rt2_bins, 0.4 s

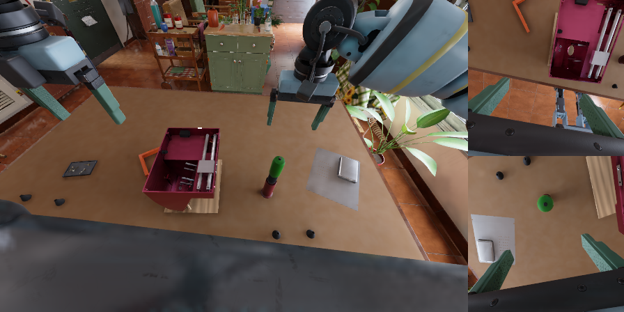R 496 -111 327, -1 -1 -100, 6 100 -1, 107. L 375 315 410, 0 -1 -100, 0 -100 1, 110. Base. Camera 158 8 602, 60 6 -79, 11 -99 0

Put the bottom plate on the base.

0 140 73 88 129 127 115 14 128 128 128 128 128 128 0 128 128 128
